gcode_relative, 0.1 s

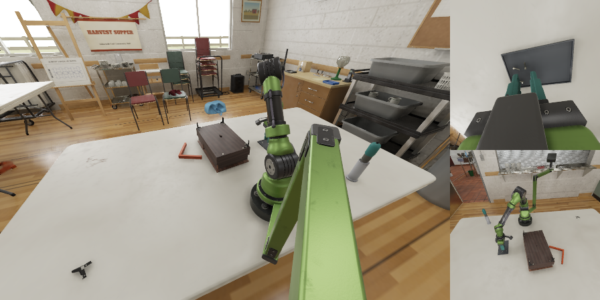R 103 -419 44, 5 -12 -99, -71 69 -12, 24. Camera 16 421 561, 33 -73 -60, -91 -41 0

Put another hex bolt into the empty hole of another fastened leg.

G4 P0
